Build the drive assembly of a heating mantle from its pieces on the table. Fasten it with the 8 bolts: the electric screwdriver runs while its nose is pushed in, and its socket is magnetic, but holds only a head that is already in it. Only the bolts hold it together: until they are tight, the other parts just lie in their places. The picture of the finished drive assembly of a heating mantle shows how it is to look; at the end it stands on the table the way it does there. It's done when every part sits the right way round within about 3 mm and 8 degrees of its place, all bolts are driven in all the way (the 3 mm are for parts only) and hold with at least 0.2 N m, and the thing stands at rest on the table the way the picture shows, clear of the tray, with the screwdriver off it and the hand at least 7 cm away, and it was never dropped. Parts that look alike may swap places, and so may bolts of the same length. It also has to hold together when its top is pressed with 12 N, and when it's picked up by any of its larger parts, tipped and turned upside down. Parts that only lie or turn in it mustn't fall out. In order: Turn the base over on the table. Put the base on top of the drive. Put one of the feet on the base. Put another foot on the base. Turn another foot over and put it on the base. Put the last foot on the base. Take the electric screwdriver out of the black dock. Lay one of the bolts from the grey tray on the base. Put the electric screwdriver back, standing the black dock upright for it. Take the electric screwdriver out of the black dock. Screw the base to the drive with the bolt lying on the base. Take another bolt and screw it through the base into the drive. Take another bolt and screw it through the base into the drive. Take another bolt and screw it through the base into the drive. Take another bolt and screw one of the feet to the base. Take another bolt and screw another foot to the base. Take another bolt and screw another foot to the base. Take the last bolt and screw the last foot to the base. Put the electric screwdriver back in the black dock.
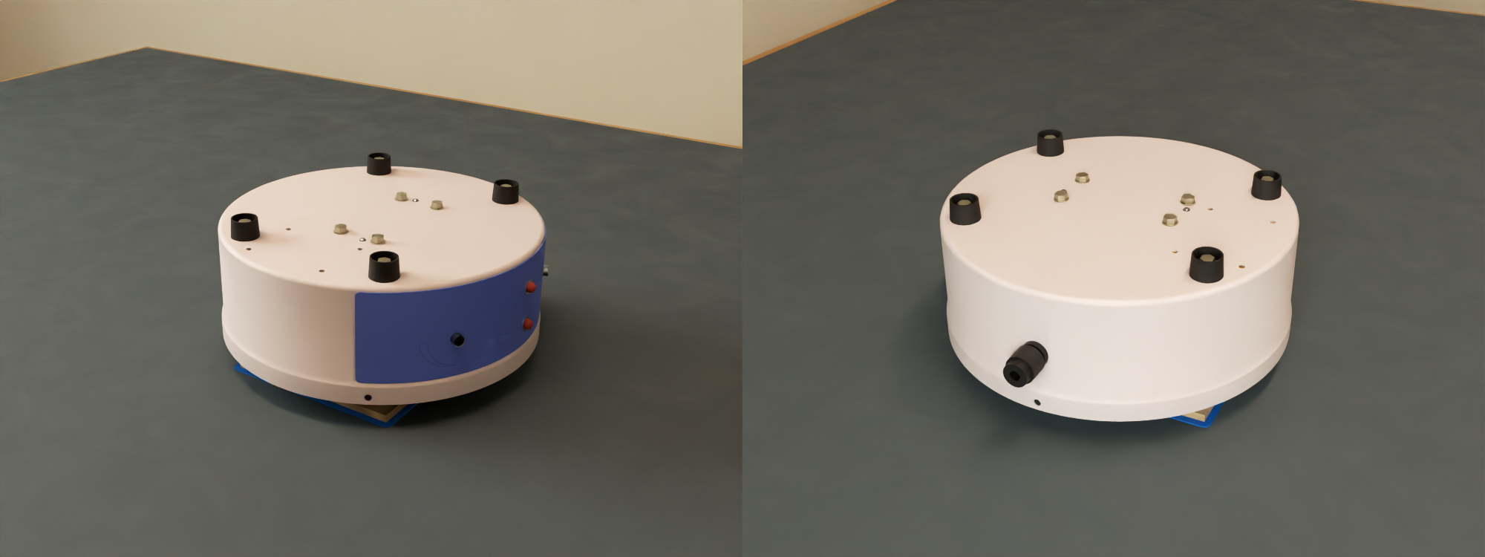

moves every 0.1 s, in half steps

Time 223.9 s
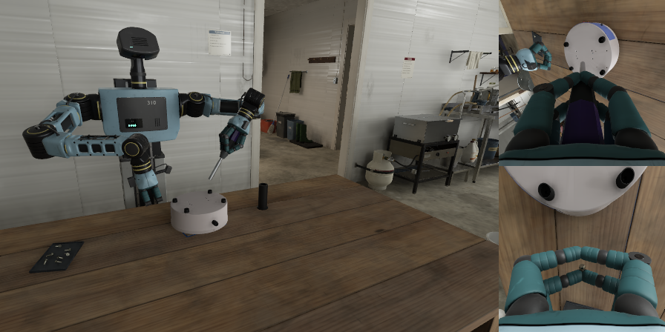C517 R423605483515598512551502414000t519494607i519505606m481506607r481495607e338551484 L482564523454582465573557537000t521504630i519492632m481494631r481508632e506537615

R595486545498480498500
R583496545500484498500
R570506546501488496500
R559516544501490496500
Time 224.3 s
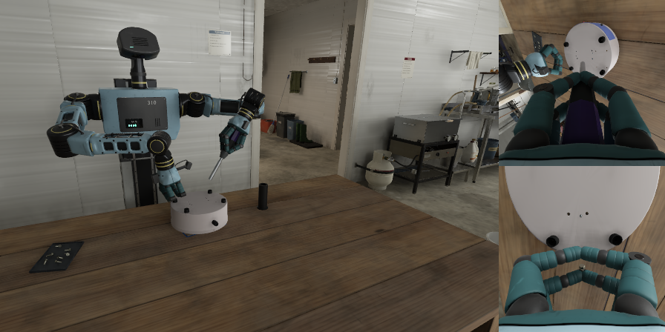C517 R439604491515598514559502419000t519494607i519505606m481506607r481495607e354550487 L482564523454582465573557537000t521504630i519492632m481494631r481508632e506537615

R540524534
R522528523
R506522511
hold
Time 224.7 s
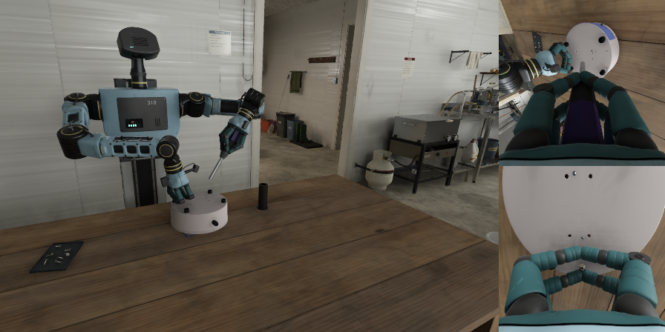C517 R443609494515598514561502420000t519494607i519505606m481506606r481494607e360552490 L482564523454582465573557537000t521504630i519492632m481494631r481508632e506537615

hold
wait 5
R498498502
hold
R498502500
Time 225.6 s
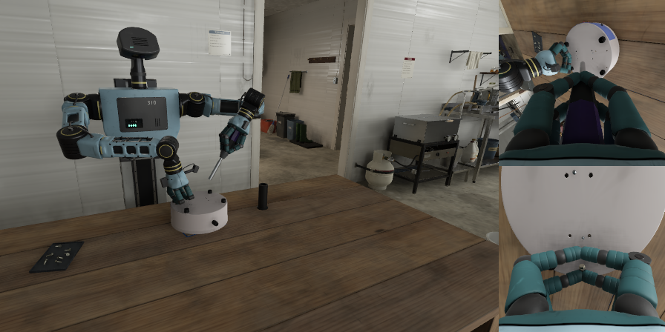C517 R443609494515598514560502420000t519494607i519505606m481506606r481494607e359552490 L482564523454582465573557537000t521504630i519492632m481494631r481508632e506537615

R498510500498500500500
R496514499t500504497i500493495m500492494r500508494
Rt500500499i500499499m500498498r500502498
Rt500494501i500507502m500506501r500494501
